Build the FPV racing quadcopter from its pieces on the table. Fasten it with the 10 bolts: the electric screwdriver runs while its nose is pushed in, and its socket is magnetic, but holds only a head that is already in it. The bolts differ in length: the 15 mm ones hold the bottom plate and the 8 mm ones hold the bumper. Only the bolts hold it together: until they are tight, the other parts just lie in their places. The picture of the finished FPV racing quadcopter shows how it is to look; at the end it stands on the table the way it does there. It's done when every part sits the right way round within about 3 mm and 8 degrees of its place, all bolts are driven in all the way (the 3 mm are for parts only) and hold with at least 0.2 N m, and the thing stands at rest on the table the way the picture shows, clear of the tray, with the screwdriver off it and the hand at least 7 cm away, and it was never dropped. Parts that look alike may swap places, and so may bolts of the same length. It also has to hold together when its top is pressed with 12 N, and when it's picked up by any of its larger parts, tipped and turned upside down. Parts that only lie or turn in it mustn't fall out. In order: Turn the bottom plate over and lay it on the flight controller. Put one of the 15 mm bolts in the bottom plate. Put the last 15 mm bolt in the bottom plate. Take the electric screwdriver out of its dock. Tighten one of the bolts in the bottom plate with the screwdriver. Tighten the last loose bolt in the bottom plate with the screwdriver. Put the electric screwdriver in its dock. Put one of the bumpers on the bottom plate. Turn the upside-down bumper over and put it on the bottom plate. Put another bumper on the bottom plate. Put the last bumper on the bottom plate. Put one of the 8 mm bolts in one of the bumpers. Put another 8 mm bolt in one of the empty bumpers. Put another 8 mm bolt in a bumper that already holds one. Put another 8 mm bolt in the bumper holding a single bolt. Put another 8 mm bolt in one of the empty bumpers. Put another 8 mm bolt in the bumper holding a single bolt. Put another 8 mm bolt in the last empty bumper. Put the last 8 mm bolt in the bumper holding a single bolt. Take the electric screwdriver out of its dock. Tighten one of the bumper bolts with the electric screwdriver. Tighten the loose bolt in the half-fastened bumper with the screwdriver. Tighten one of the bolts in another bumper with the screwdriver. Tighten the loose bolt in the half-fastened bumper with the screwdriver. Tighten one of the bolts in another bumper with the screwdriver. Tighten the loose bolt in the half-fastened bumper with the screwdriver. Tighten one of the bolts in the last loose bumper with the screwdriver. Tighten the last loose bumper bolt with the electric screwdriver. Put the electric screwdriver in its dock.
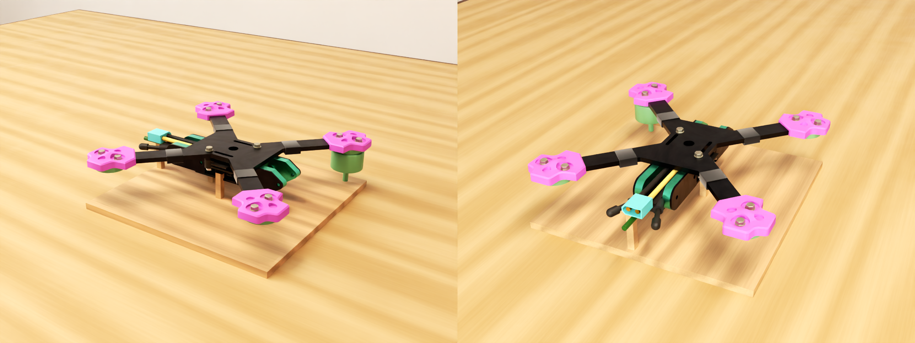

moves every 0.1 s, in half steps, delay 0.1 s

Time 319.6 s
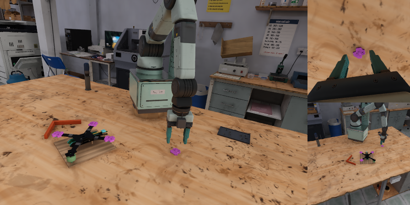C522 R529604406500600500600500503058e520468433

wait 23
R502500500500500500494
R502504500
R500510502
R498522502500500500504
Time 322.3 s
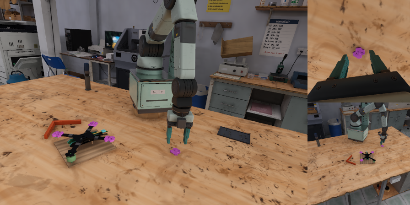C522 R529605406500600500600500503058e520469432

R498530500
R498534498
R498532498
R500528498
